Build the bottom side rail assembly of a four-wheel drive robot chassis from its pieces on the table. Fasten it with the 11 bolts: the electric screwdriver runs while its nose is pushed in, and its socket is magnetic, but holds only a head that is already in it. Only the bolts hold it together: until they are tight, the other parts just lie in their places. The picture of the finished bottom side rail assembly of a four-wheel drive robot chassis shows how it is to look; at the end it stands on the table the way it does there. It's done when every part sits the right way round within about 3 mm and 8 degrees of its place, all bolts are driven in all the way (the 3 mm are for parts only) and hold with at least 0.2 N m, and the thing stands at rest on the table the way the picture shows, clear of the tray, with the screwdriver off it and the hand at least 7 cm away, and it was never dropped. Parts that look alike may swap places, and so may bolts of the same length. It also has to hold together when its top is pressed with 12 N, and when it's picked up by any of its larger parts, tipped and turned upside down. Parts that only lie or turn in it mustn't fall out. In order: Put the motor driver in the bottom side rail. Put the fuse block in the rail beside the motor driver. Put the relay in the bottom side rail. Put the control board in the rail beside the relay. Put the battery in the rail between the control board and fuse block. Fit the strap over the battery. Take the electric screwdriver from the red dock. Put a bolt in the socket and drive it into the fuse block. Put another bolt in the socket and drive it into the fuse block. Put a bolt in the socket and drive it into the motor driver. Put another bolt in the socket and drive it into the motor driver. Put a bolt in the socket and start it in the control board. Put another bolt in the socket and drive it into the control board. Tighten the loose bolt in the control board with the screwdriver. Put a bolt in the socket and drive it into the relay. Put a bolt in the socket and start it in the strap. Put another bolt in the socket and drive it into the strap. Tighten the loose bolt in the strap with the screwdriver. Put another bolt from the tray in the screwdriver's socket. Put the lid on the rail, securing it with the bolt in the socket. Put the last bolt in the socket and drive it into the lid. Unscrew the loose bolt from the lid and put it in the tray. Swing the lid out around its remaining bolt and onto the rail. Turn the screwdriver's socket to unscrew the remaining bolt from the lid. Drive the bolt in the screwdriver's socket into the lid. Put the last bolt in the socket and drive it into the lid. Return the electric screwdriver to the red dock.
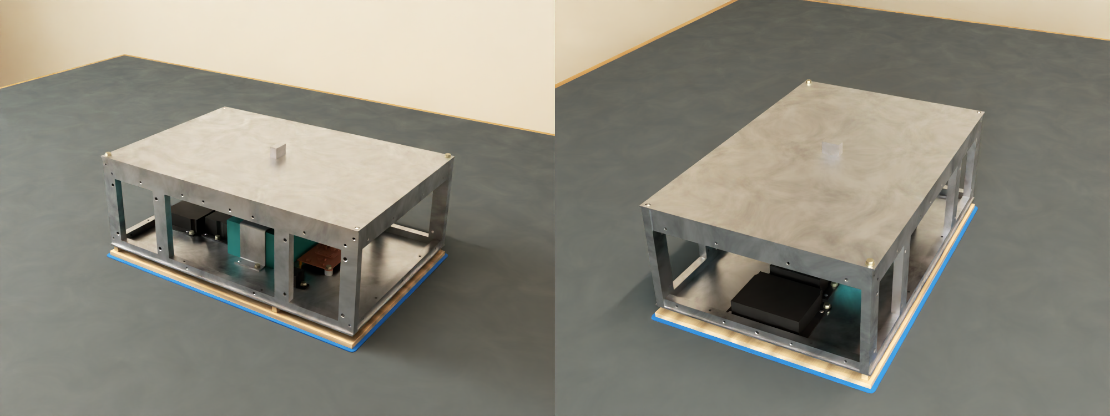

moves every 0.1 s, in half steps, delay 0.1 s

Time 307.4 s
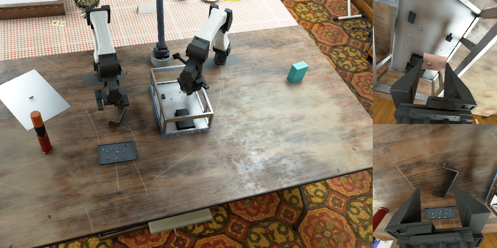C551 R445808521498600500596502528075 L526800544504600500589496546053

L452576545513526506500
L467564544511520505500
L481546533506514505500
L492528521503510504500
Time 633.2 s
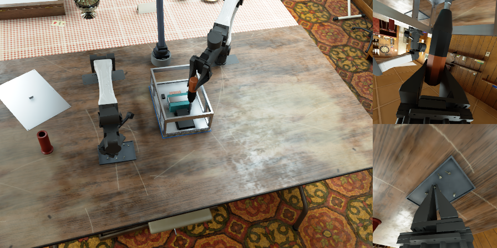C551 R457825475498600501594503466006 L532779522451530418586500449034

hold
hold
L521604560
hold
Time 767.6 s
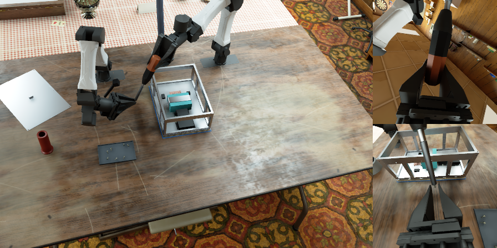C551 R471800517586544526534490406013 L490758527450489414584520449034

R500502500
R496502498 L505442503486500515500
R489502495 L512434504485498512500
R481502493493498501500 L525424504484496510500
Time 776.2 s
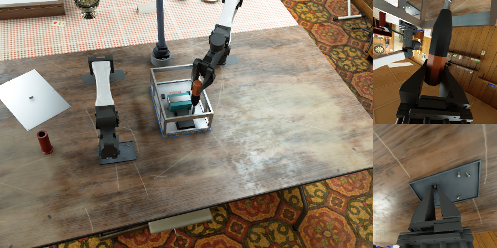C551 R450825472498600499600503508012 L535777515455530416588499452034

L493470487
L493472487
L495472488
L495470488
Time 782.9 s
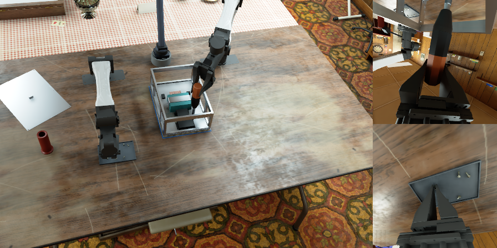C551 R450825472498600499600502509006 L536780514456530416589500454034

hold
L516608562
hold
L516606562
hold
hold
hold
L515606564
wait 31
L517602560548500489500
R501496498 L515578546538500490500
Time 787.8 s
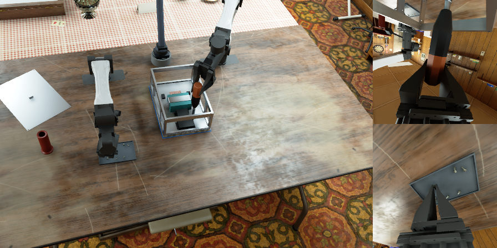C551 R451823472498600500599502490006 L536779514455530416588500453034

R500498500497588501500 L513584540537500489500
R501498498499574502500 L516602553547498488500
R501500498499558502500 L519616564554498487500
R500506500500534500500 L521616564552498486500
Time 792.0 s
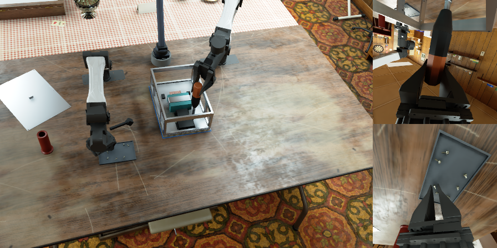C551 R451824473498600502570503429013 L536779514455530416588500453034

R499486502
R502486501
R499490497501500498500
R493494492502500496500
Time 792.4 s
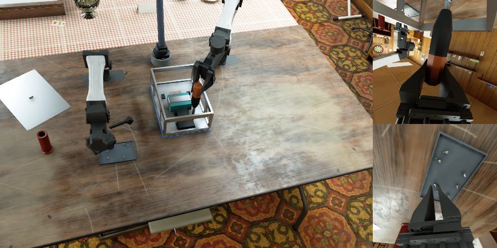C551 R451822473498600502570503429013 L536779514455531416588500453034

R493500492504500497500
R492502494504500497500
hold
R496500498
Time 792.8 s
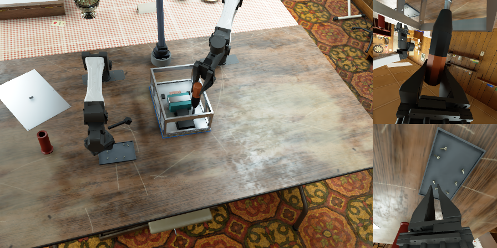C551 R450821472500600503570503429013 L536779514455531416588500453034

hold
hold
hold
hold
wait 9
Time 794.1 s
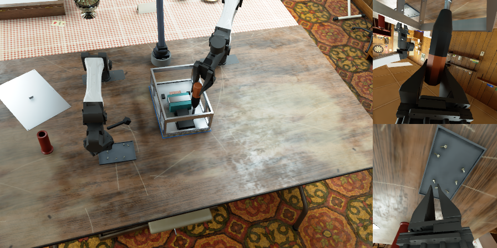C551 R449821471500600503570502429013 L536779514455531416588500453034

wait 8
R500504500
R500510500501496498500
R500516500501494498500
R500520500501492498500
R500520500501494498500
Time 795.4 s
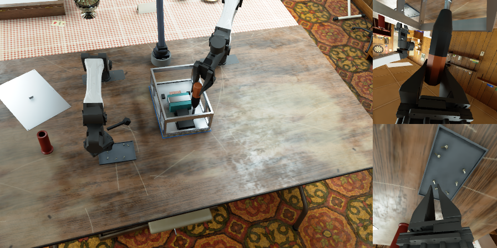C551 R449823471500600504571502430013 L536779514455531416588500453034

R499512502501496498500
R500506500
hold
hold
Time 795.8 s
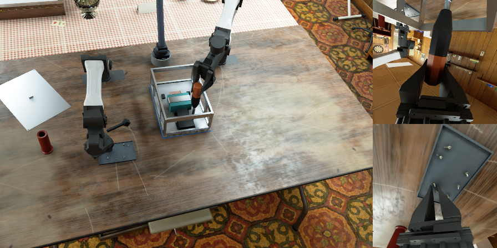C551 R449825472501600504573502432013 L536779514455531416588500453034

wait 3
R500502500500500500497
hold
hold
R500502500500500500497
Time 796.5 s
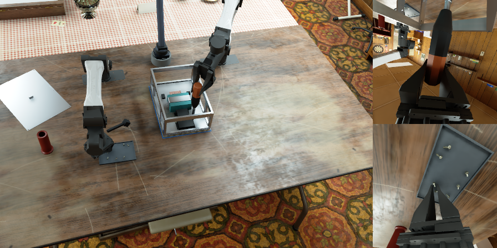C551 R449825471501600504573502432010 L536779514455531416588500453034

hold
R498502499500500500497
hold
hold
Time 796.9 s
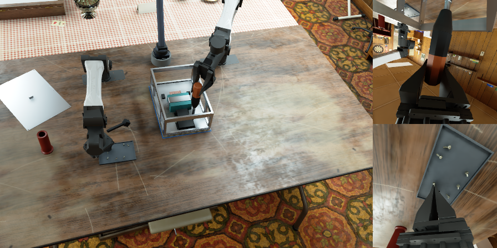C551 R449825471501600504573502432001 L536779514455531416588500453034

hold
hold
R500502500500500500508
hold
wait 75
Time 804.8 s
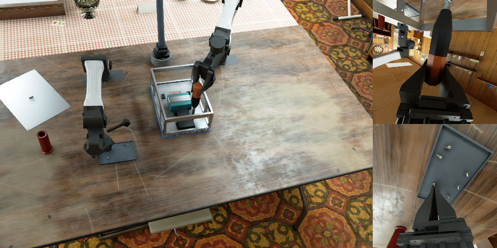C551 R449825472501600504573502432002 L536779514455531416588500453034

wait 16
R500500500 L496466489
R500496500 L496462489
R504490502501502498500 L496454491487502504500
R511484510504504493500 L494442495
R516478522506506487500 L486428502485504504500
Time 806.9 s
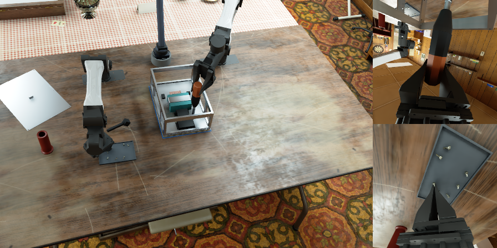C551 R449825472501600504573502432002 L536778514455531416588500453034

R528474534510510480500 L478410513482504504500
R533472546513514475500 L465396525479504507500
R536474554515516470500 L453388535472504511500
R536474561517516466500 L443386538468504515500
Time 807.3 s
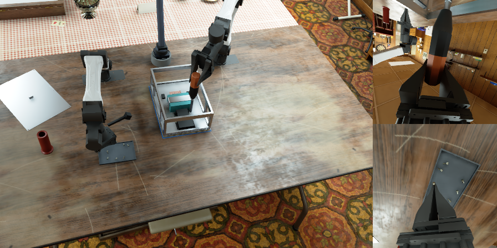C551 R454820479516598510568497427002 L532767519453528416587499451034

R536474565517518466500 L433388536464504522500
R537470568517518466500 L423390528463504528500
R536466570517518466500 L414400519463504537500
R536464570517516466500 L405414510468502542500
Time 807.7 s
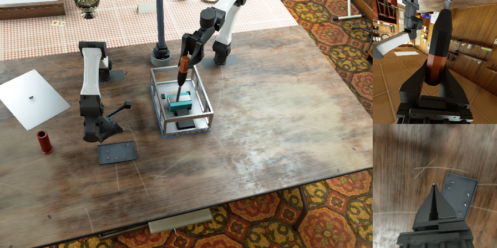C551 R461815491539590518559491420002 L519755526449512415586500449034

R536462572518518464500 L397434504473502545500
R533464573518518464500 L396450501477500545500
R527464570519518467500 L409468503484500541500
R523466565518518469500 L426476505486500536500
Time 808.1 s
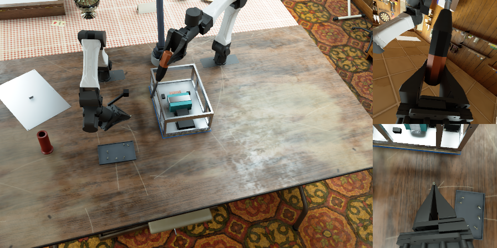C551 R467808504560577522547488413002 L499752527448494415585512448034

R517472556514518471500 L449480508488500528500
R511478544513516475500 L468478506488500523500
R507484530509510482500 L485472504
R506488519506506487500 L493466501
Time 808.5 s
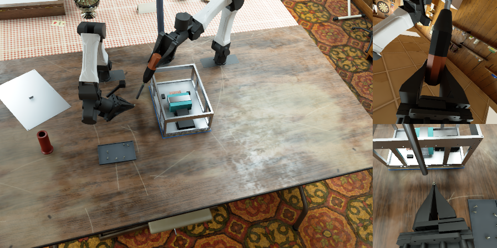C551 R470804514575562522536489407002 L490757528449491414583520448034

L498460499
hold
hold
hold
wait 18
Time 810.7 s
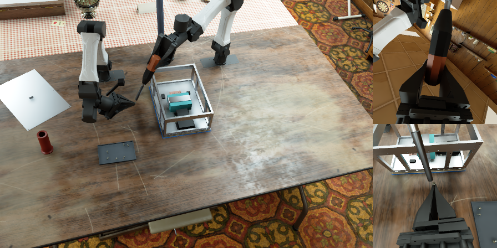C551 R470803516578559522534490407002 L490759527449491414584520449034

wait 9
R500498500
R501496503
R499496506
R498496508
R500496509
R502494505
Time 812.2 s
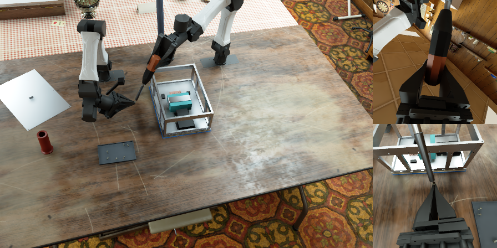C551 R470802517578559522534490407002 L490759527449491414584520449034

hold
R502494501
R504494502
R504494502
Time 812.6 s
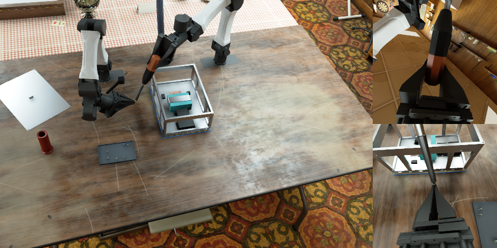C551 R470802518578559521534489407002 L490759527449491414584520449034

R504494502
R504494502
R504494502
hold
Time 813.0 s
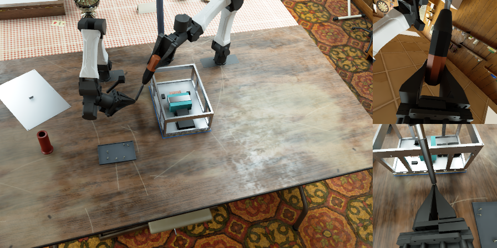C551 R470801518578559521534489406002 L490758527449490414583520449034

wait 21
R500498500
R498500499
R497502496
hold
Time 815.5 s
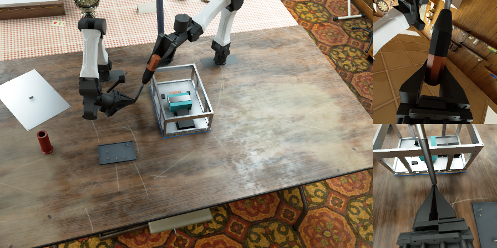C551 R471801518578559521534489407002 L490758527449490414583520449034

hold
R502496501
R504494502
R502494501
hold
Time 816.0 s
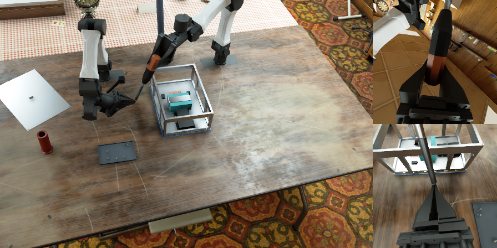C551 R470801518578559521534489407002 L490758527449490414583520449034

R502496501
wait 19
R498498499
R496498498
R497500496
R497502496
R498500499
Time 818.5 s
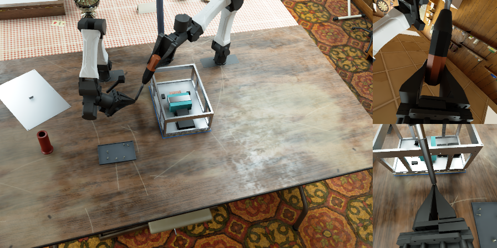C551 R470801517578559521534489407002 L490758527450490414583520449034

R502498501
R504496502
R503496504
hold
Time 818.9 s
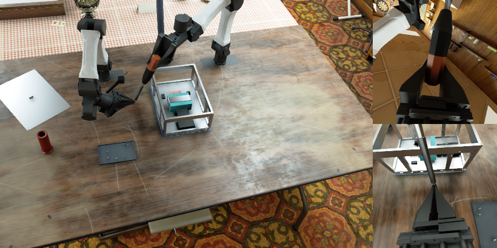C551 R470801517578559521534489406002 L490758527450490414583520449034

R502498501
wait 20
R499500497
R500500496
hold
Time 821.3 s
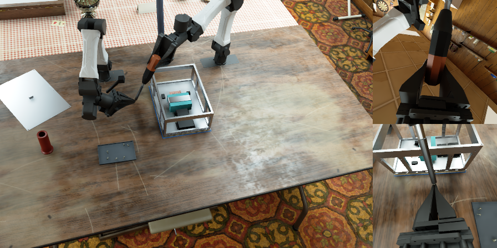C551 R470801518578559521534490406002 L490758527450490414583520449034

R501496498
hold
R502496501
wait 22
R502494501501502498500 L500460500489500512500
R504490502502502496500 L500466500492500512500
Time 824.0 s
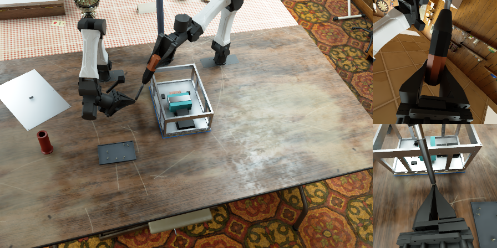C551 R470800517578559521534489406002 L490758527450490414583520449034

R505484503505502494500 L497478501494500508500
R510478503507504490500 L495494502498500504500
R514466503510506485500 L495508502503502499500
R519456503513506479500 L493522501506504496500
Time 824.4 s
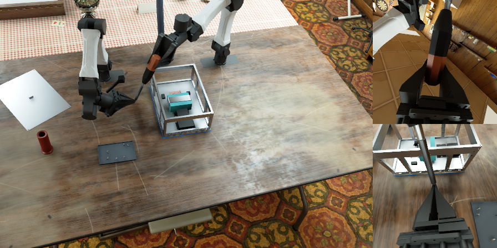C551 R470800517578559521533489406002 L490758527450490414584520449034

R522446505514508476500 L488526505508508497500
R524440505516508472500 L484522510509510500500
R524440505516508472500 L480516512510512503500
R523446507 L480512512508512506500
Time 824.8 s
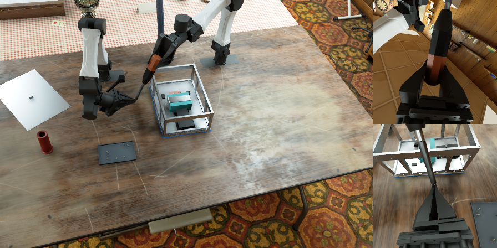C551 R471799517578559521533490406002 L490758527450490414584520449034

R517462506513506479500 L482498509503510508500
R508480506508504488508 L487478507496506512500
R504490504504502496500 L492466503492504512500
R499498502503500499500 L498462499490500511500
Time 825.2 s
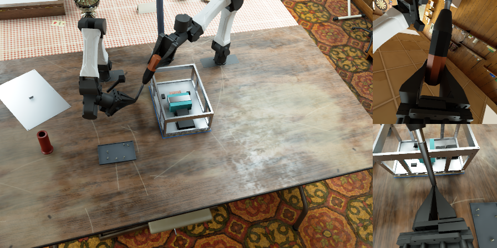C551 R471799517578559521533489406002 L490758527451489414584521449034

R496504503501498503500 L499456497489500512500
R495508502 L500452500488500514500
R495510502501498503500 L499450502486500515500
hold
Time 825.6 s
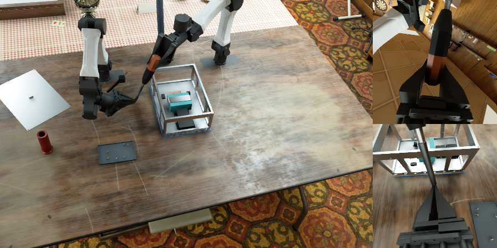C551 R471799517578559521533489406002 L490758527450490414584520449034

hold
hold
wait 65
R497504501498500504514
R497504501499500502509
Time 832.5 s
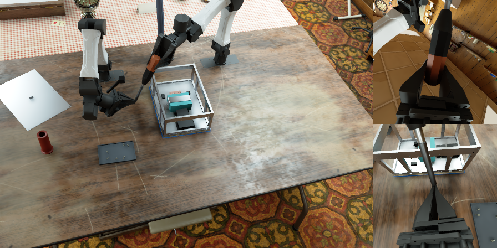C551 R471800517578559521534489406002 L490758527450490414584520449034

R498504499
hold
R498502499500500500500
R496502498 L504444502486500515500
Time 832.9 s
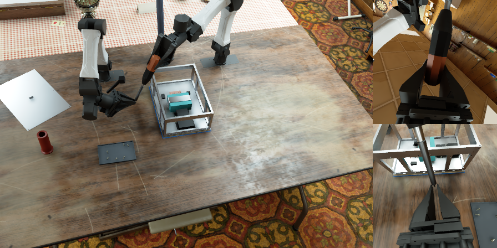C551 R471800517578559521533489406011 L490758527450490414584520449034

R493500496 L507440504487500513500
R487500494497496501500 L517430511489500508500
R480502490494492504500 L527422518491500500500
R479506483488488505500 L538418531494504495500
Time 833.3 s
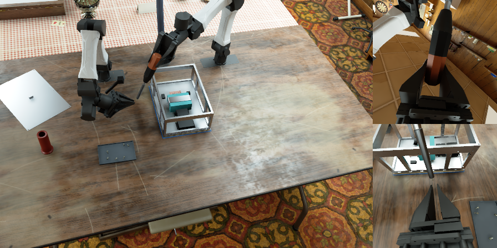C551 R470800516578559521534489407011 L491756528450491414584519449034

R482512478485482508500 L550422543496506491500
R484516474479478510500 L553434551498510490500
R483520471476474512500 L548452556499512488500
R484522470475472514500 L538474553504514488500
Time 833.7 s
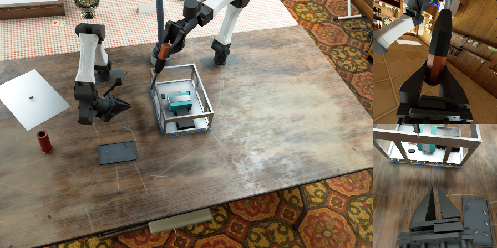C551 R466802512572565522544482412011 L500750535446502416584511447034

R485524468475470514500 L527494545505512489500
R485524468476470512500 L516514530505508489500
R483524467476470512500 L512530515503504490500
R483524467476470512500 L510542503499502493500
